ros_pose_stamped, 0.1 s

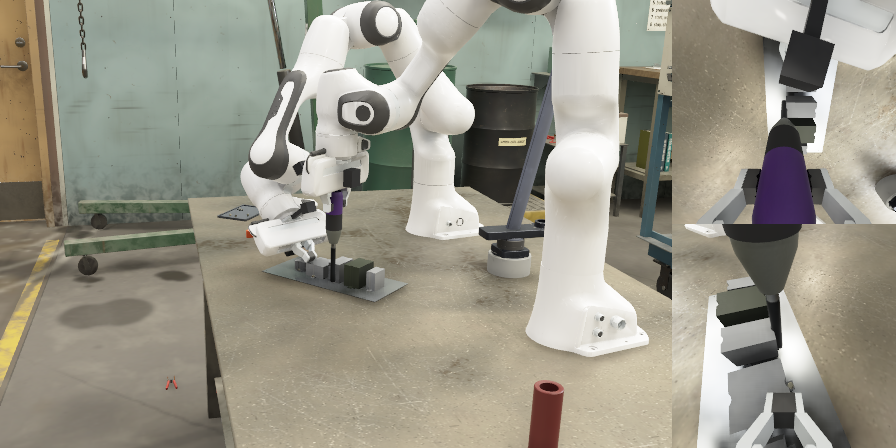R 472 -50 812, -36 74 -57, 90 43 -2, 0. L 429 18 950, 1 0 -100, -75 -66 0, 37. Camera 793 1524 1346, -23 -93 -27, -97 23 1
right_pose: {position: {x: 0.4719, y: -0.0502, z: 0.8123}, orientation: {x: -0.477, y: -0.746, z: -0.242, w: 0.396}}
right_gripper: {position: 0.0000}
left_pose: {position: {x: 0.4293, y: 0.0180, z: 0.9496}, orientation: {x: 0.911, y: -0.412, z: 0.004, w: 0.001}}
left_gripper: {position: 0.0369}

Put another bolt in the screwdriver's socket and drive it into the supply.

right_pose: {position: {x: 0.4703, y: -0.0502, z: 0.8085}, orientation: {x: -0.478, y: -0.746, z: -0.240, w: 0.396}}
right_gripper: {position: 0.0004}
left_pose: {position: {x: 0.4286, y: 0.0187, z: 0.9457}, orientation: {x: 0.911, y: -0.412, z: 0.002, w: 0.000}}
left_gripper: {position: 0.0000}
